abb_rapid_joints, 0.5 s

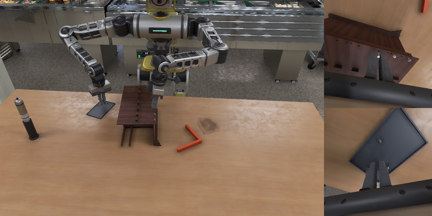R joints 62 79 -91 126 68 -70 13, 300 -313 30, 0 0 -100, 62 -79 0, 7. L joints 88 16 -85 77 90 -84 -21, 505 10 182, 3 -18 -98, 99 15 0, 6. Torso joints 386. Base. Camera 1437 143 888, -79 -8 -61, -9 100 -1
T_ROB_R: MoveAbsJ [61.8,78.9,-91.3,126.0,67.9,-70.1,12.9], vmax, fine, tool0;
T_ROB_R: g_MoveTo 7.2;
T_ROB_L: MoveAbsJ [87.6,16.5,-84.7,77.2,90.4,-84.1,-20.8], vmax, fine, tool0;
T_ROB_L: g_MoveTo 6.0;
Set_torso [386.1];
Set_base [0.0,0.0,0.0];

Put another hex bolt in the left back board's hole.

T_ROB_R: MoveAbsJ [60.1,78.3,-92.2,124.8,65.8,-68.4,14.1], vmax, fine, tool0;
T_ROB_R: g_MoveTo 8.6;
T_ROB_L: MoveAbsJ [86.4,17.5,-84.7,78.4,89.9,-82.7,-20.9], vmax, fine, tool0;
T_ROB_L: g_MoveTo 0.0;
